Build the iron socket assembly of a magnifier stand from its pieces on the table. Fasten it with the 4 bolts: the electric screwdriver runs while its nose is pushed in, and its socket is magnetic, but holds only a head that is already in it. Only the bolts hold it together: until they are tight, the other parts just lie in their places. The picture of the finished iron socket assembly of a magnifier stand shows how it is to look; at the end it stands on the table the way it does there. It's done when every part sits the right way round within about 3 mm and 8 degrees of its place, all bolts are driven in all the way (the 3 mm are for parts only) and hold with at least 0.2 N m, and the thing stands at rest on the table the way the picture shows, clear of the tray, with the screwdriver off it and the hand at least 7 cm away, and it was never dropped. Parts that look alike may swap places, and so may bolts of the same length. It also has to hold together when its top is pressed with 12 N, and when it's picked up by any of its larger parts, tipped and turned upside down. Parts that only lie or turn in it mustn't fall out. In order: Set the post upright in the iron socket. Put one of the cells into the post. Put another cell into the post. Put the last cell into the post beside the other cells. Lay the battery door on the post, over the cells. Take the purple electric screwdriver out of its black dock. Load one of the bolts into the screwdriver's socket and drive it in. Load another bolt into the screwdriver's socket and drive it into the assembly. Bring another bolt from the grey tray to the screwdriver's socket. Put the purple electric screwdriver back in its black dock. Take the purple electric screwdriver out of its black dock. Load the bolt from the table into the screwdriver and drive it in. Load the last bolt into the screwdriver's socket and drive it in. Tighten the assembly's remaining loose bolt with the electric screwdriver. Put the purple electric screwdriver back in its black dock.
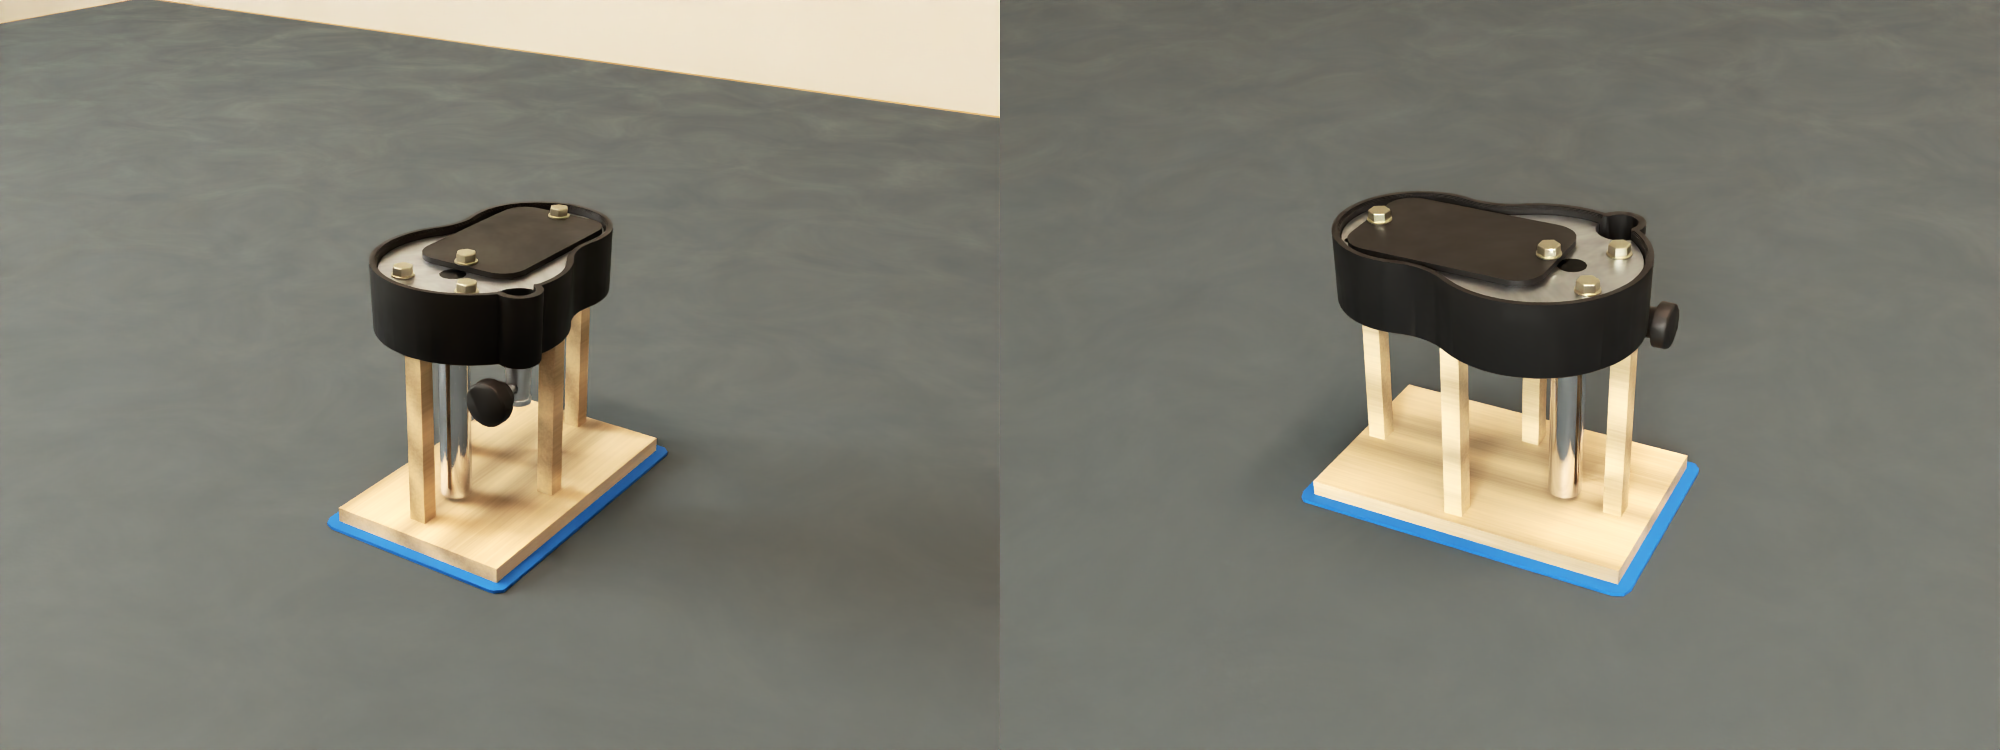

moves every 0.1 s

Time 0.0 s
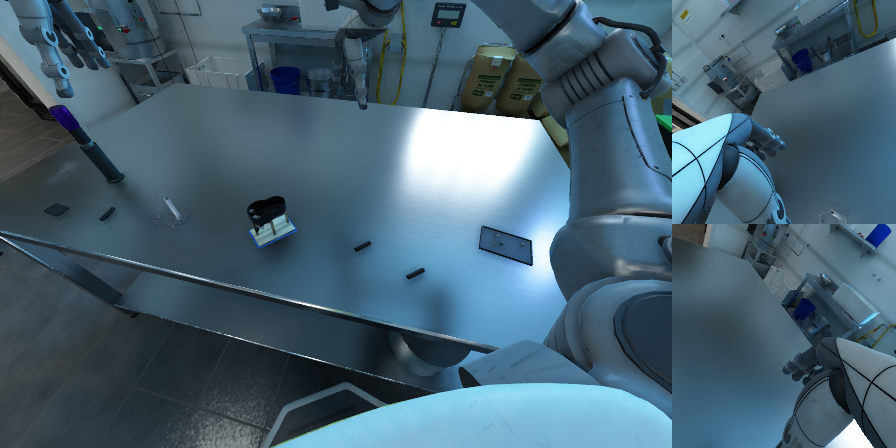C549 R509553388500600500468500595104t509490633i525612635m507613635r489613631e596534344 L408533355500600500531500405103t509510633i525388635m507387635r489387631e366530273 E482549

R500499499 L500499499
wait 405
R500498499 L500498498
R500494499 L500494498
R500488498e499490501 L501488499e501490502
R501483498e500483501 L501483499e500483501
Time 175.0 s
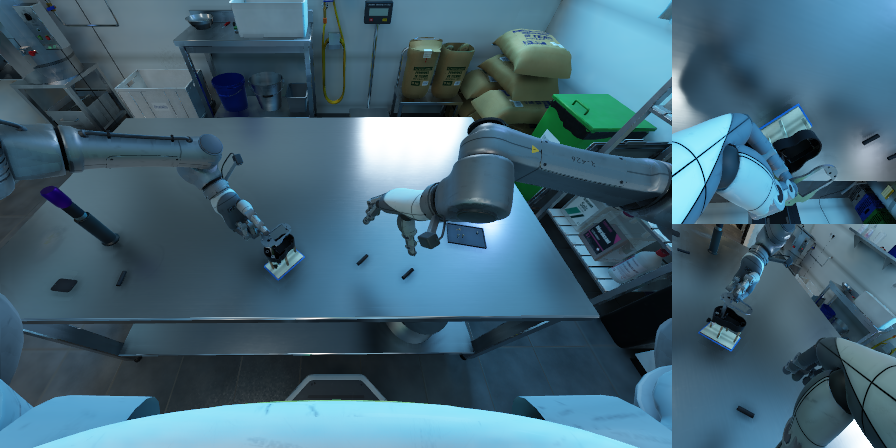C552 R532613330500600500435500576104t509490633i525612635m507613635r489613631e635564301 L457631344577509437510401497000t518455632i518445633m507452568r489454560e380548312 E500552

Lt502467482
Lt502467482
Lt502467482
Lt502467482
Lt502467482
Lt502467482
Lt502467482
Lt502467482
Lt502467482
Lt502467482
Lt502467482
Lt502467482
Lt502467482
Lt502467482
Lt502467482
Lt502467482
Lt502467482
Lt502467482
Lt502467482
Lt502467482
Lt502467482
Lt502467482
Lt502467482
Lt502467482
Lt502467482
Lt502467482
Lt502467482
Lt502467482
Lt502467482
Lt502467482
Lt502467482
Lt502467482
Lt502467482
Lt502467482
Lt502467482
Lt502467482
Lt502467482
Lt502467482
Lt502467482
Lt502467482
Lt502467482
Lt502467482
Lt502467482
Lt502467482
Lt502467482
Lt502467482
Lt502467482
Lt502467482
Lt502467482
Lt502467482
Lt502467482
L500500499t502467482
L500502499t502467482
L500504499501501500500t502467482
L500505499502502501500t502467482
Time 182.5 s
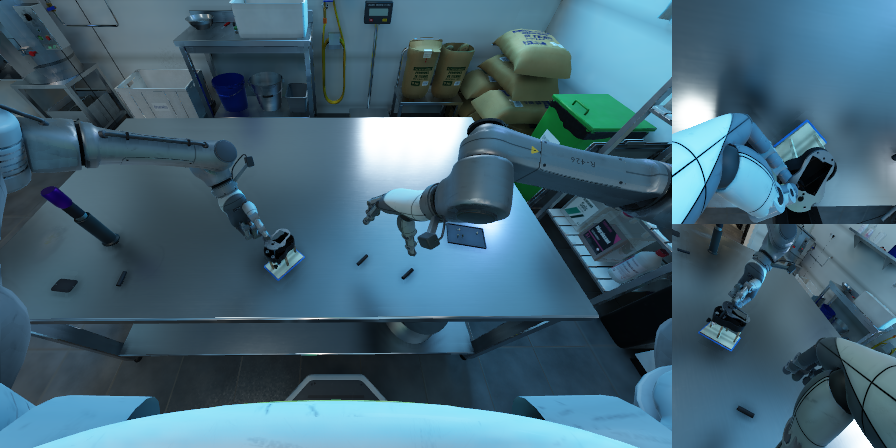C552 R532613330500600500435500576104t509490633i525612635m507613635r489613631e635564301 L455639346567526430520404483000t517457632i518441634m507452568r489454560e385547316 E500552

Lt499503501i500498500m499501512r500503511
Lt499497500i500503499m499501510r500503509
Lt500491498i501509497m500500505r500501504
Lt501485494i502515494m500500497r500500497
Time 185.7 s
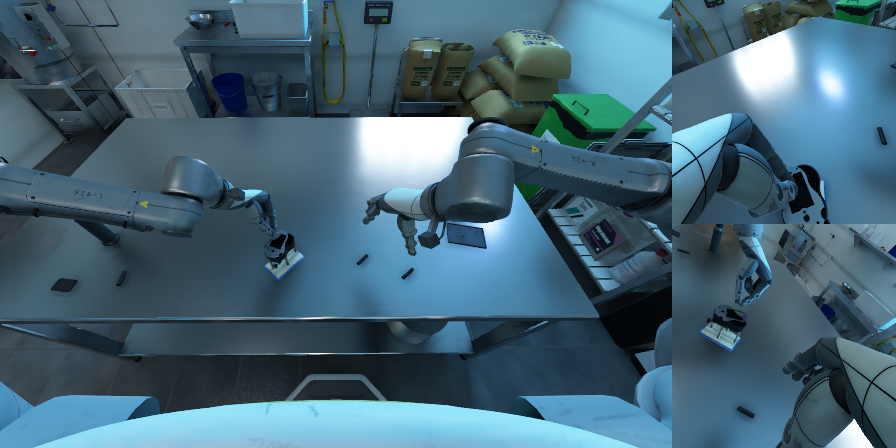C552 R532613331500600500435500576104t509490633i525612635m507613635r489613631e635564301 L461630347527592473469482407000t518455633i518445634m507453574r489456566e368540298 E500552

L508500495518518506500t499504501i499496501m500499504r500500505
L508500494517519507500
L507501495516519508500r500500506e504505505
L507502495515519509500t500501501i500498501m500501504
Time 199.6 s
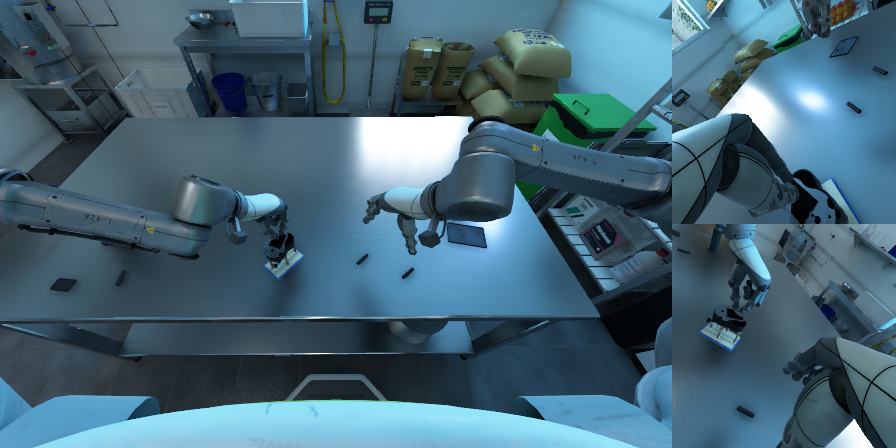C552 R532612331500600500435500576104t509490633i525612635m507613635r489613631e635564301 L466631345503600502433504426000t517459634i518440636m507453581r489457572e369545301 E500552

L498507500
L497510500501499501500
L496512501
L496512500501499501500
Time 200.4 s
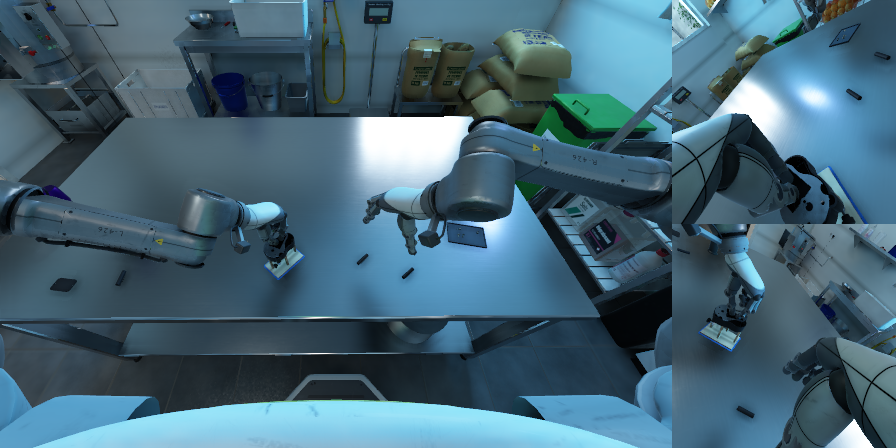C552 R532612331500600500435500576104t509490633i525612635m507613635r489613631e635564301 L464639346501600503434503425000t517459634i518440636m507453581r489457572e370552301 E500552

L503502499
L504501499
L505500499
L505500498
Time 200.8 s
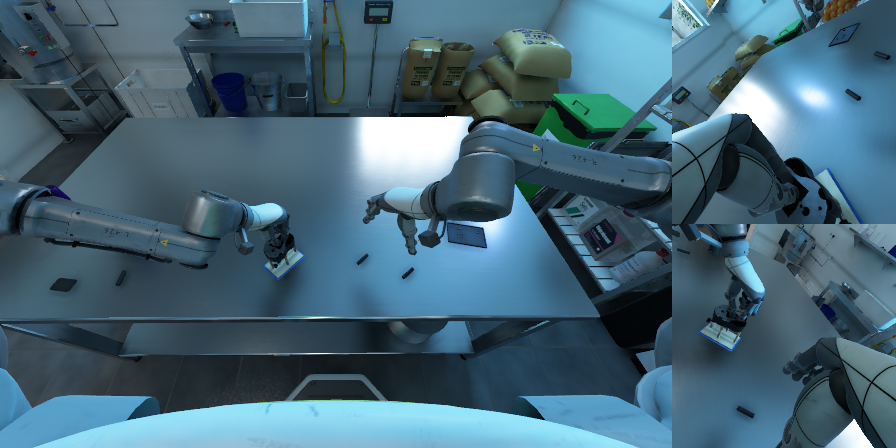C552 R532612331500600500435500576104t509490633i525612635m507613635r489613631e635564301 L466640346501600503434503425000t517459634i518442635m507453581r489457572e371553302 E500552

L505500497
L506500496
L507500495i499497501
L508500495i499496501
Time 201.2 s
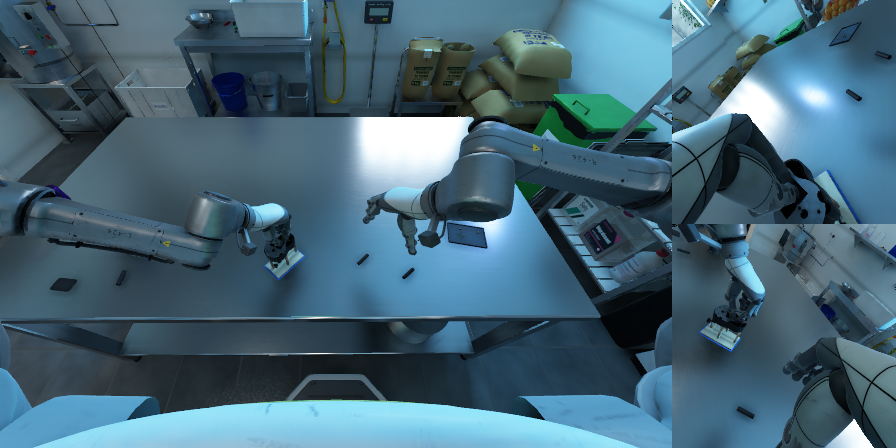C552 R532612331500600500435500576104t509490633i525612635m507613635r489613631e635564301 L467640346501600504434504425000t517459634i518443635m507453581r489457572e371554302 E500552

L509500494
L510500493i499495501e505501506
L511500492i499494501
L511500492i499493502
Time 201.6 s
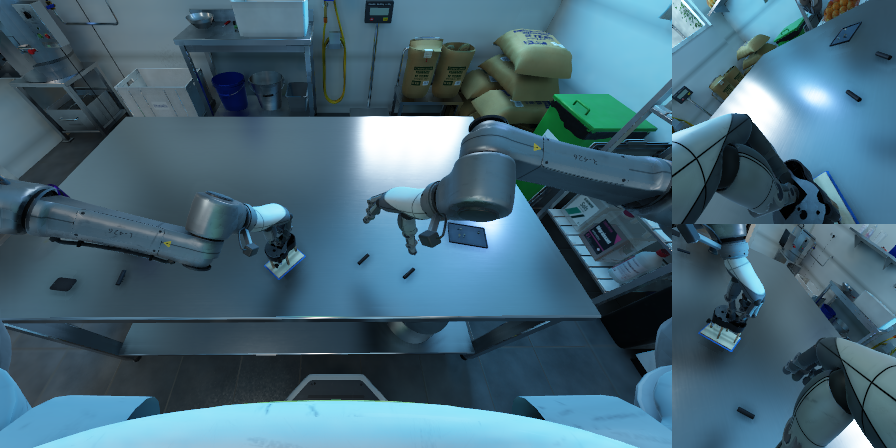C552 R532612330500600500435500576104t509490633i525612635m507613635r489613631e636563301 L468640345501600504434504425000t517459635i518444634m507453581r489457572e373554303 E500552

Li499492502
hold
L504501497i499494501
L500501499
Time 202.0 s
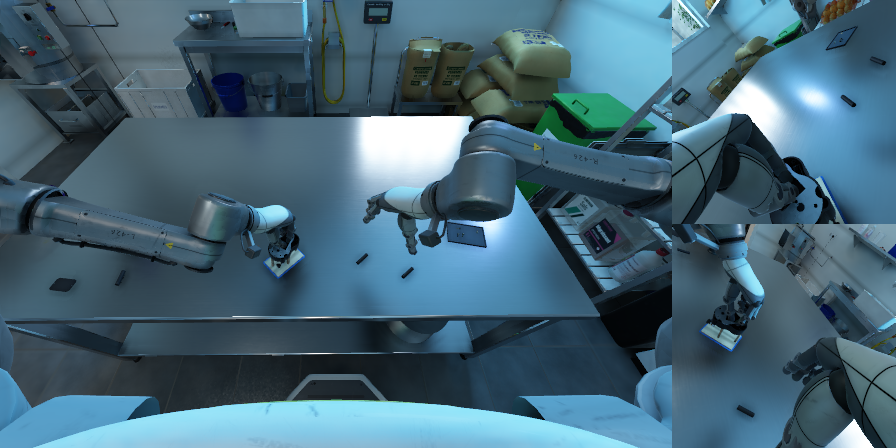C552 R532612331500600500435500576104t509490633i525612635m507613635r489613631e635563302 L469639344501600504434504425000t517458634i517439636m507453581r489457572e372554304 E500552

L497500500
L496498500t500502500i499496501
L496494500
L496489500i500498501
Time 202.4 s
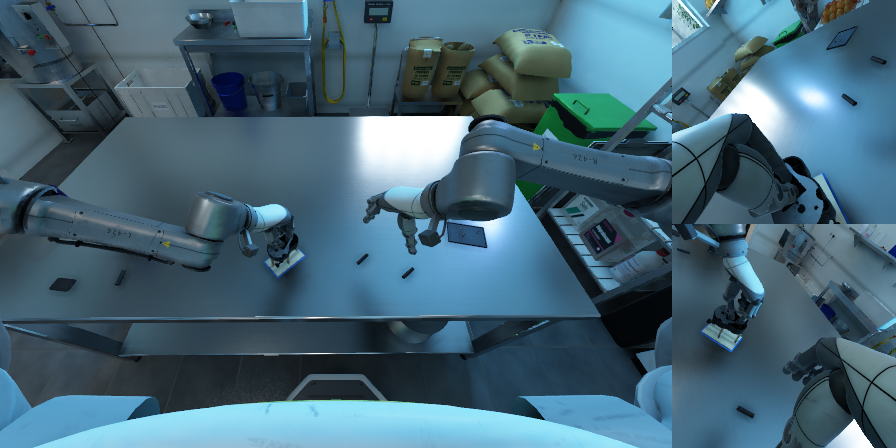C552 R532612331500600500435500576104t509490633i525612635m507613635r489613631e635563301 L468638344502600504434504425000t517459634i517436636m507453581r489457572e372553303 E500552

L496486500i500501500
L496486500i500503499
L496489500i500504499
L498494499
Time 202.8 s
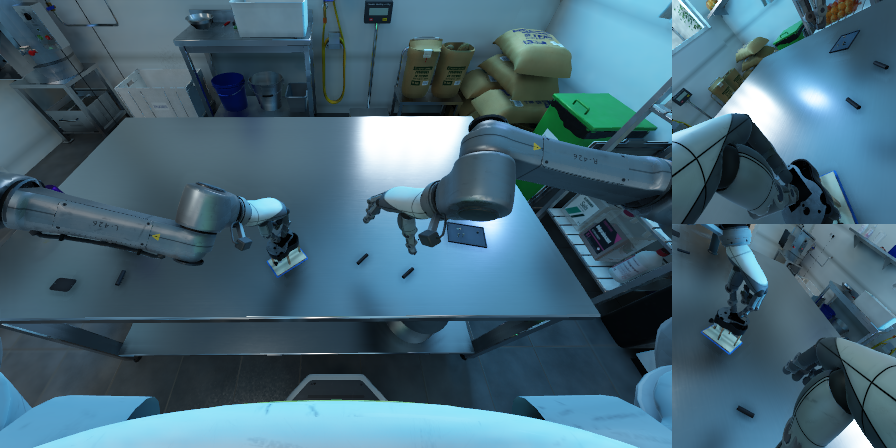C552 R532612331500600500435500576104t509490633i525612635m507613635r489613631e635563301 L466633344501600503434504425000t517459634i517438636m507453581r489457572e370548301 E500552

hold
L500499499
Li500501500
hold
hold
Lt500499500
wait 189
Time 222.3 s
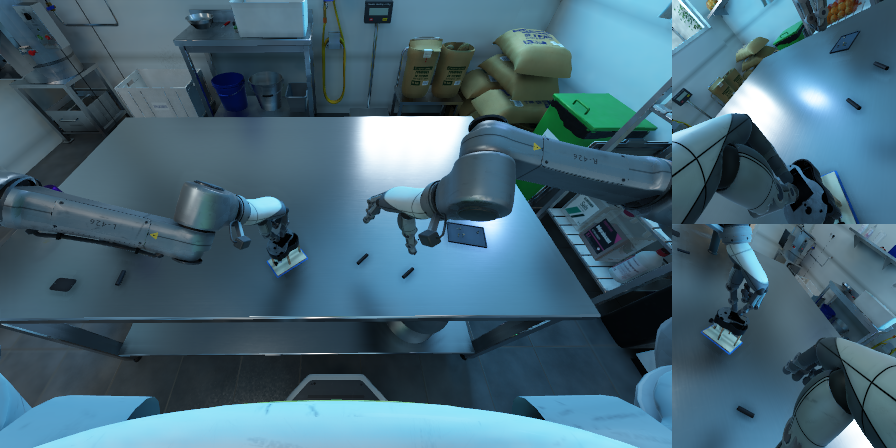C552 R532612331500600500435500576104t509490633i525612635m507613635r489613631e635563301 L466633344501600503434503425000t517458634i517440636m507453581r489457572e370548301 E500552

L500500499501502501500t500501500i500499499
L500502500503504502500
L501503501505507504500t500503500i500498500
L502505501507510506500
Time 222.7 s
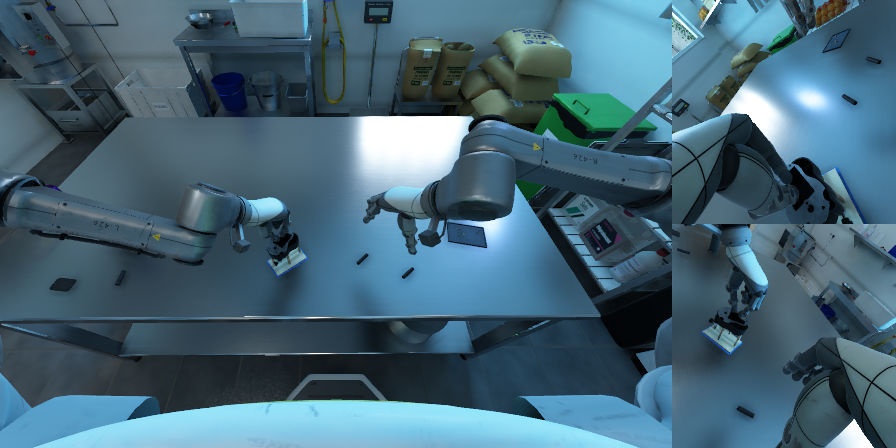C552 R532612331500600500435500576104t509490633i525612635m507613635r489613631e635563301 L466634345498600507429504430000t517460634i517439635m507453581r489457572e370548302 E500552

L503505501507510506500i500498500
L502505500505508505500i500499500
L501504500503506503500
L501504499502503502500
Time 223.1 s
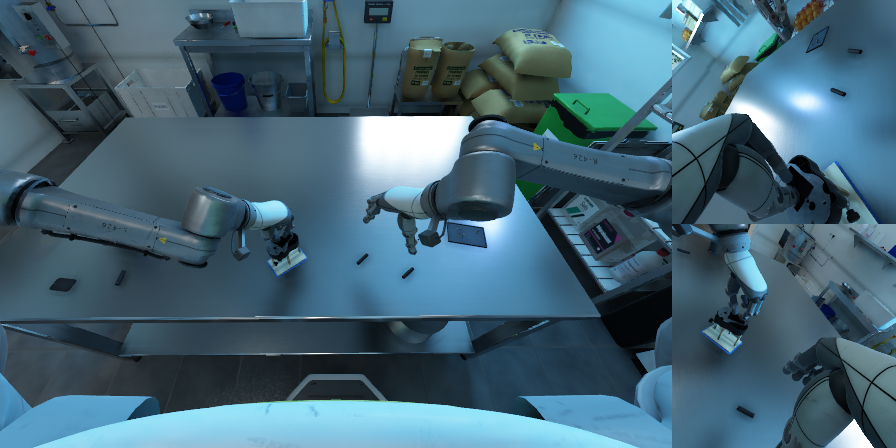C552 R532612331500600500435500576104t509490633i525612635m507613635r489613631e635563301 L466636346492598516420504440000t517461634i517437635m507453581r489457572e372549304 E500552

L501505499
L500505499500501500500
L500504499
L500503499
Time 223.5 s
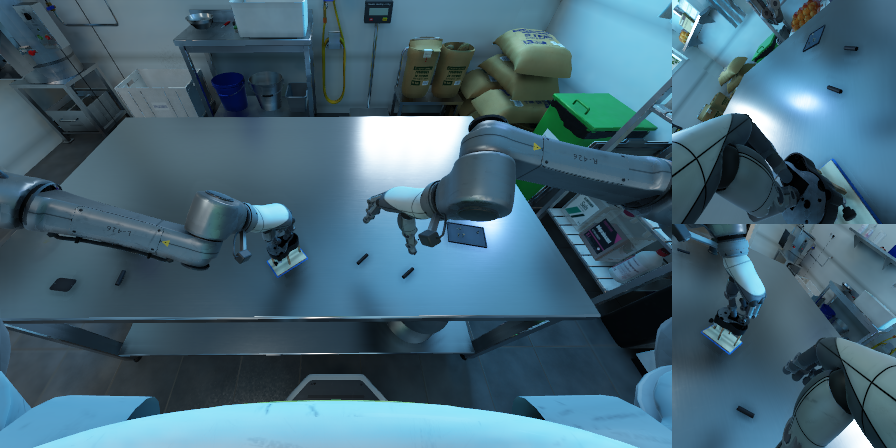C552 R532612331500600500435500576104t509490633i525612635m507613635r489613631e635563301 L467639346492598516420503441000t517461634i517437635m507453581r489457572e372551304 E500552

L500501499500505500500
L499500499500513500500
L499499500500518500500
L499499500500518500500
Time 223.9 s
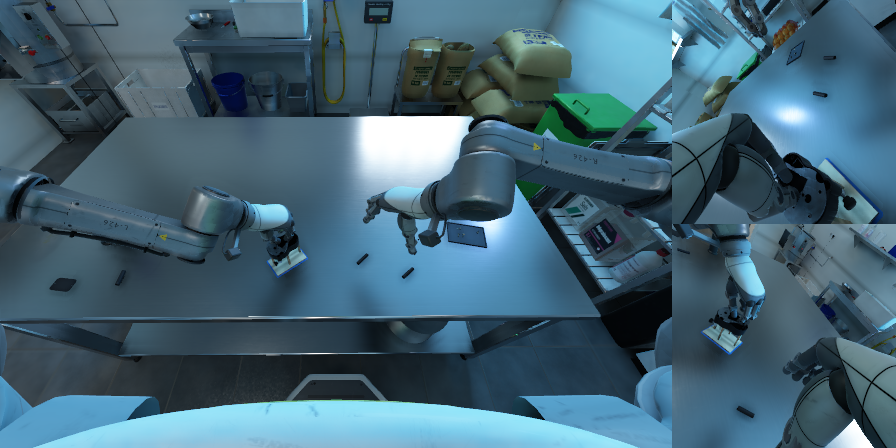C552 R532612331500600500435500576104t509490633i525612635m507613635r489613631e635563301 L467639346495598518409503458000t517461634i517437635m507453581r489457572e372548304 E500552

L500499500500515500500
L500499500500513500500
L500500499499512500500
L500500499499510500500t500502501
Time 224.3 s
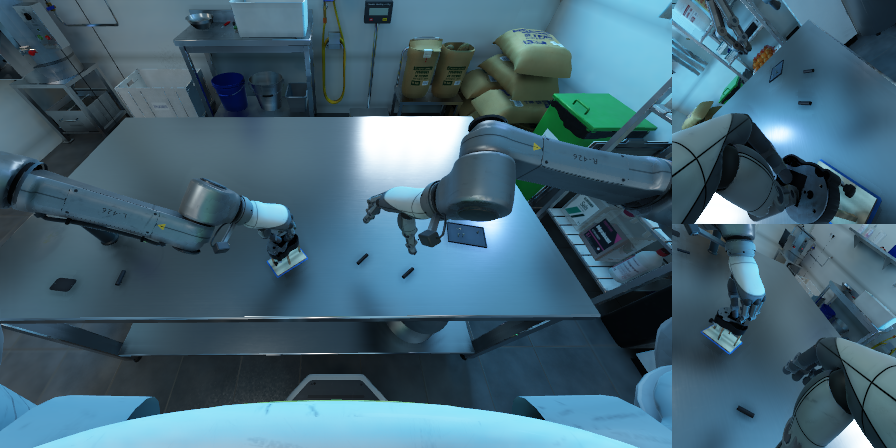C552 R532612331500600500435500576104t509490633i525612635m507613635r489613631e635563301 L467639346499598518403503476000t517460634i517438635m507453581r489457572e374542306 E500552

L501500499500509500500
L501499499500509500500t499503501i499499500
L501499499500509500500t499504501
L501499499500508500500
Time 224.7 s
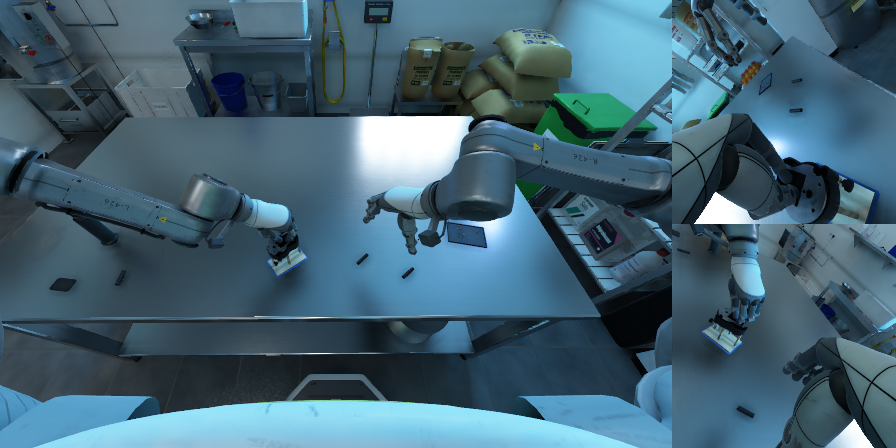C552 R532612331500600500435500576104t509490633i525612635m507613635r489613631e635563301 L467639346502598518401504489000t517460634i517438635m507453581r489457572e377538308 E500552

L501499499500507500500t499505501i499498501
L501499498500507500500
L501500498500507501500
L501500499500507501500t499506501
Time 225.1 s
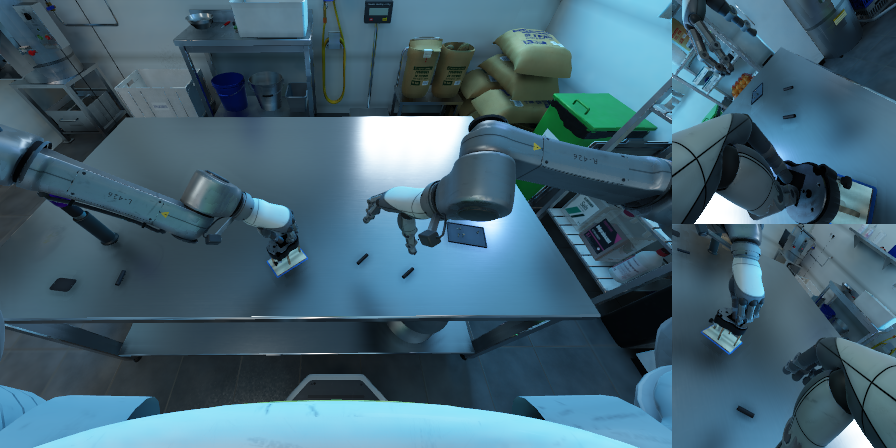C552 R532612331500600500435500576104t509490633i525612635m507613635r489613631e635563301 L468640345503598518400503500000t517460634i517438636m507453581r489457572e380535311 E500552

L500500499500507500500
L500499498500507500500t499507501
L500499498500506501500
L500500499500505501500t499508502
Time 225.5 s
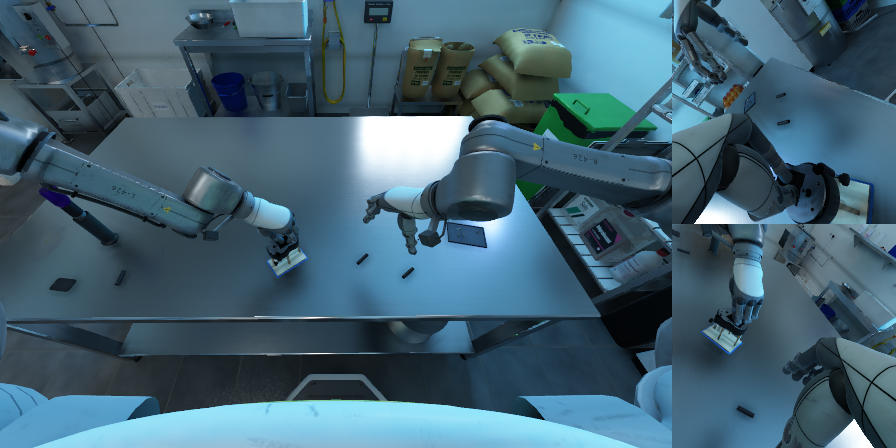C552 R532612331500600500435500576104t509490633i525612635m507613635r489613631e635563301 L468640345505598517400503509000t517459634i517438636m507453581r489457572e383532313 E500552

L500500499500504500500i500498500
L500499499500504500500t498509502
hold
hold
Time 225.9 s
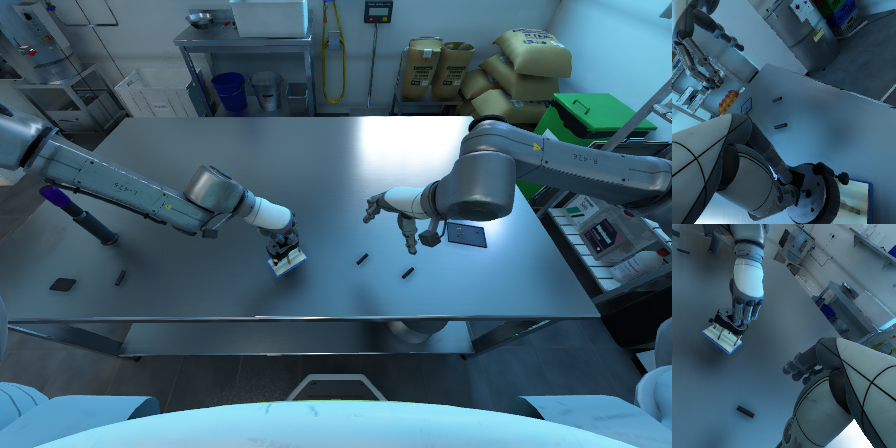C552 R532612331500600500435500576104t509490633i525612635m507613635r489613631e635563301 L469640344506598517401504513000t517460634i517438635m507453581r489457572e385530314 E500552

L499500499500498501500t498509502
L500499500500495500500t498510502i499497500
L500498500500491500500
L499498499500487500500t498510502i499496501
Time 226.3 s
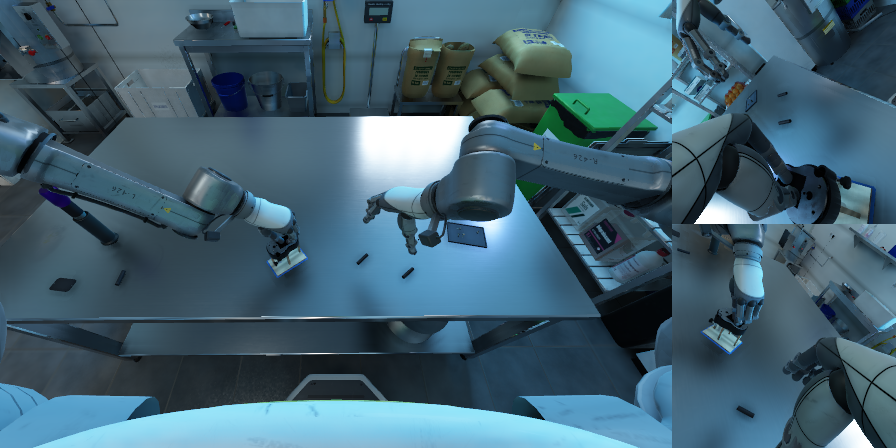C552 R532612331500600500435500576104t509490633i525612635m507613635r489613631e635563301 L469639344504598517400504503000t517462634i517439634m507453581r489457572e383532313 E500552

L499497498501485500500i499495501
L500494498501486500500
L500491498501487500500i499495501
L500489499500488500500t499507501
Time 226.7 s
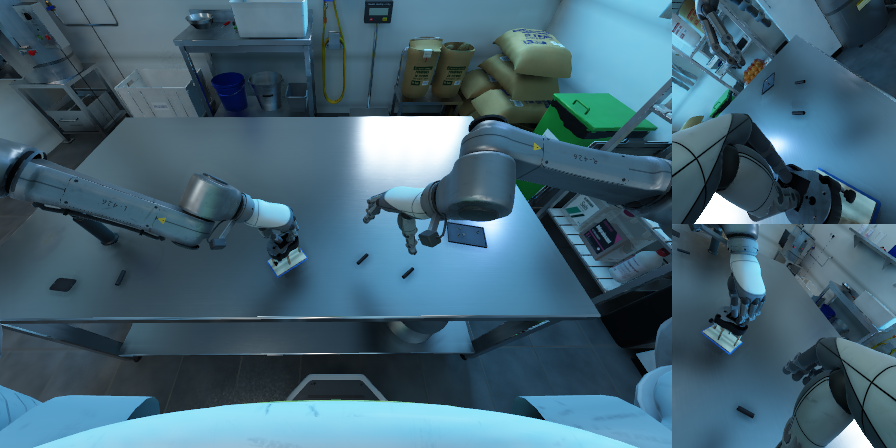C552 R532612331500600500435500576104t509490633i525612635m507613635r489613631e635563301 L469637344500598518402504482002t516464635i517438635m507453581r489457572e376538308 E500552

L500488500500491500500i499495502
L500489499501494500500e499495499
L500493499501496501500t499505500
L500497499
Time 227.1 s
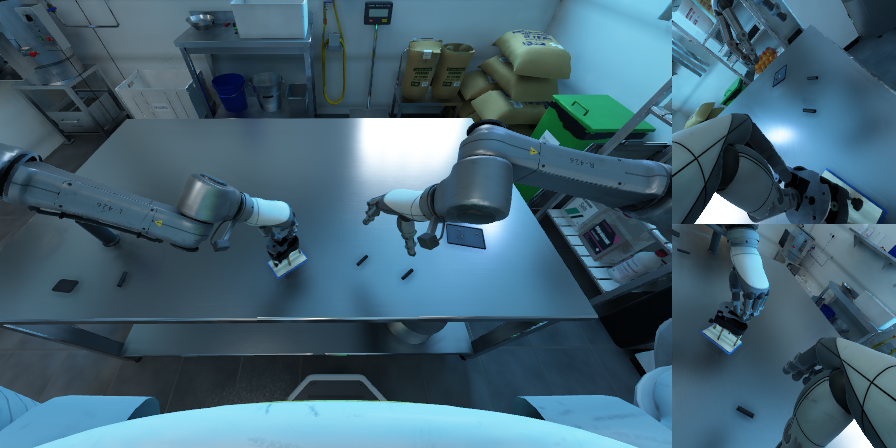C552 R532614331500600500435500576104t509490633i525612635m507613635r489613631e635564301 L469635345498598518404503474002t516463634i517436636m507453581r489457572e375538306 E500552

Lt499505501
L500499499500500500500i499498501
Lt499503501i500501500
Lt500494498i501507497m500500498r500500499
Lt501489497i502510496m500500496r500500497
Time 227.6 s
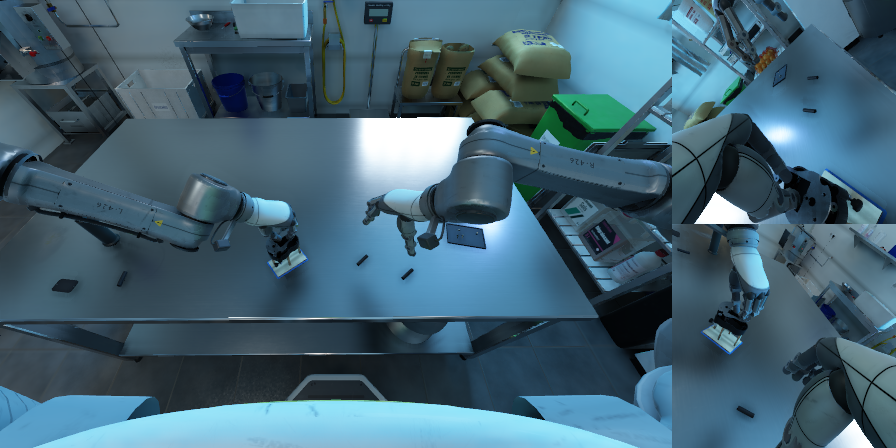C552 R532614331500600500435500576104t509490633i525612635m507613635r489613631e635564301 L469635345498598518404503473001t516463635i517438635m507453580r489457571e375538306 E500552

Lt501492498i501506498
Lt499502501i499495502m499500501r500500501
L500498499t499505501
Lt499505501
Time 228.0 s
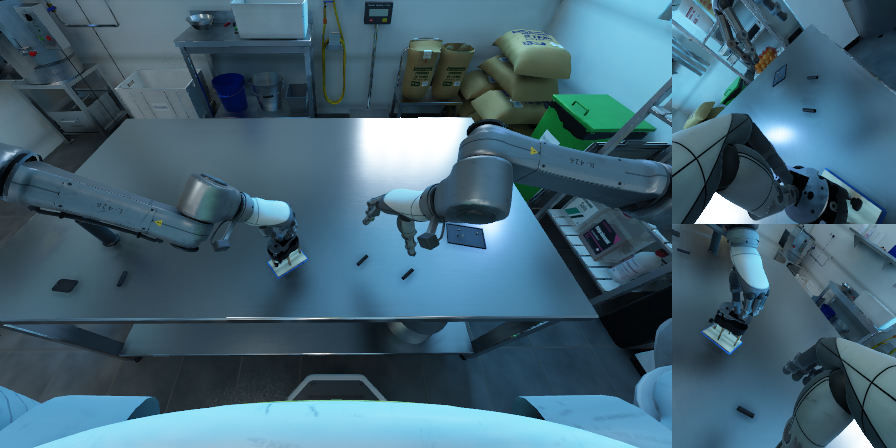C552 R532614331500600500435500576104t509490633i525612635m507613635r489613631e635564301 L469635345498598518404503474000t517460634i517439635m506453579r489457571e375538306 E500552

Lm500500501
hold
hold
Lt500501501i500498500
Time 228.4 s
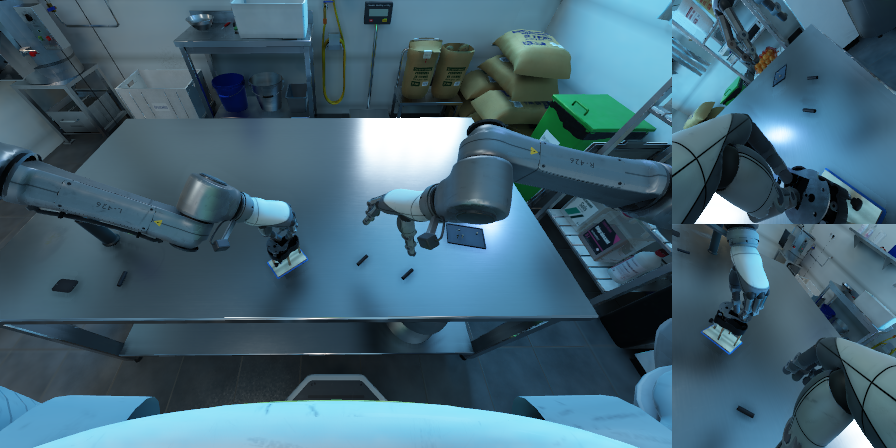C552 R532614331500600500435500576104t509490633i525612635m507613635r489613631e635564301 L469635345498598518404503474001t516462634i517438635m506453580r489457571e375538306 E500552

hold
hold
hold
hold
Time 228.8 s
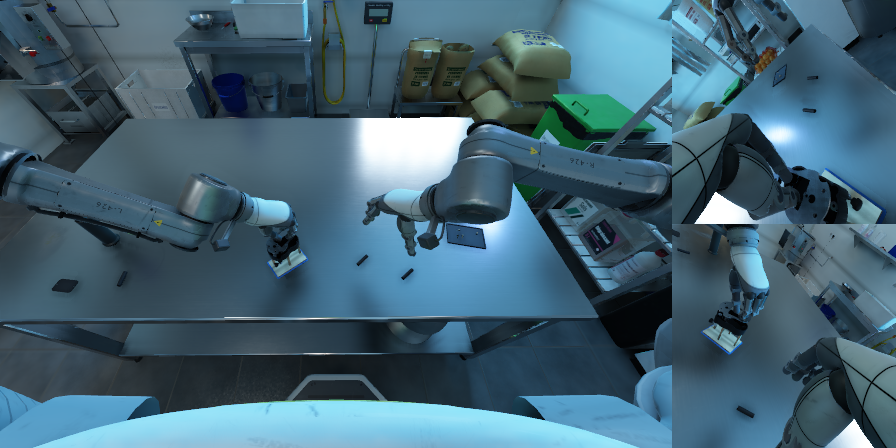C552 R532614331500600500435500576104t509490633i525612635m507613635r489613631e635564301 L469635345498598518404503474001t516462635i517438635m506453580r489457571e375538306 E500552

Li499498501
Lt500500499
hold
hold
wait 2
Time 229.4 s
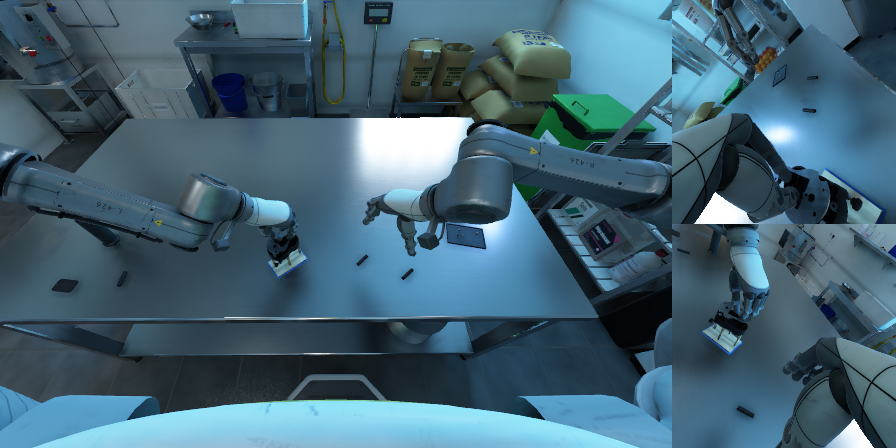C552 R532614331500600500435500576104t509490633i525612635m507613635r489613631e635564301 L469635345498598518404503474001t517462634i517436636m506453580r489457571e375538306 E500552

Li500500499
hold
Li500501500
Lt500500501
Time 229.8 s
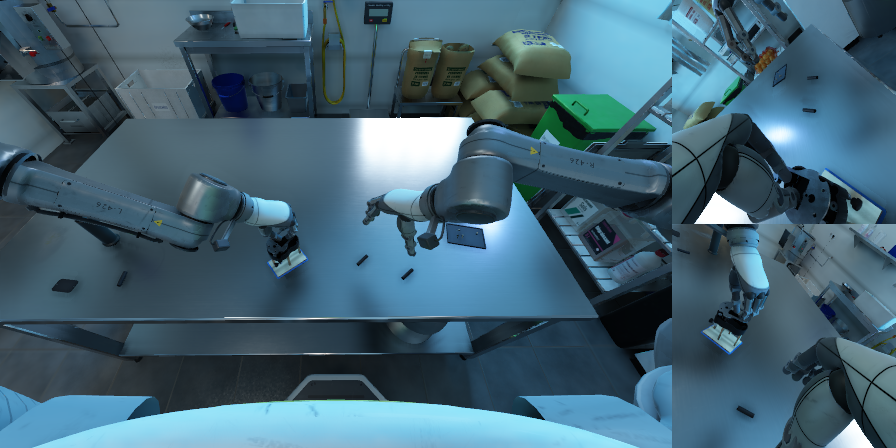C552 R532614331500600500435500576104t509490633i525612635m507613635r489613631e635564301 L468635345498598518404503474001t516462634i517437635m506453580r489457571e375538306 E500552

hold
hold
hold
hold
